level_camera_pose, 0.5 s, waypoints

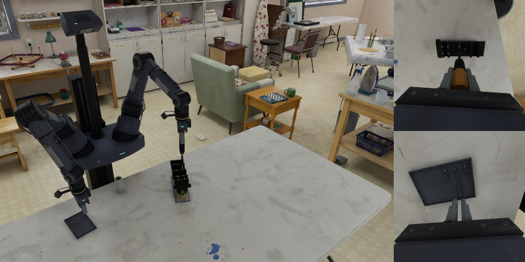R -533 1038 1035, 2 100 0, -59 1 81, 8. L -67 776 1270, 0 100 0, -10 0 99, 28. Base. Camera 1081, 1 50 87, 100 -1 0
R367759509502600500441501581008 L483694567500600500490500599028 B500500500

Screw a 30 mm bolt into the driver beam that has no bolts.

R365760509500600500437500577009 L483694567500600500490500599000
